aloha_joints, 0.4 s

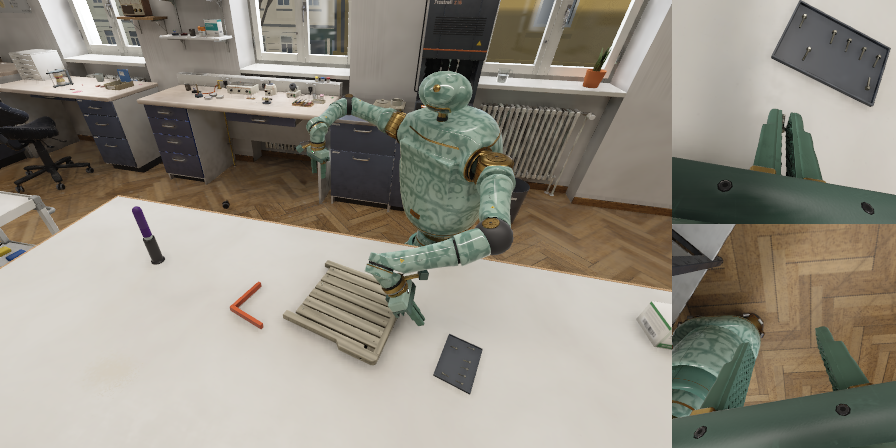R joints 134 80 -125 120 -119 101 -3, 412 -390 151, 0 0 -100, 17 -98 0, 58. L joints 96 47 -106 80 130 -135 39, 483 418 61, -40 47 -79, 73 68 4, 6. Torso joints 244. Base. Camera 977 822 823, -39 -71 -58, -88 47 0
[1.670, 0.812, -1.848, 1.398, 2.265, -2.348, 0.676, 0.06, 2.332, 1.403, -2.183, 2.099, -2.076, 1.769, -0.055, 0.52, 0.244, 0.000, 0.000, 0.000]

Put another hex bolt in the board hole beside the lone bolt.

[1.628, 0.730, -1.638, 1.319, 2.121, -2.091, 0.571, 0.00, 2.332, 1.402, -2.183, 2.099, -2.076, 1.769, -0.055, 0.52, 0.244, 0.000, 0.000, 0.000]
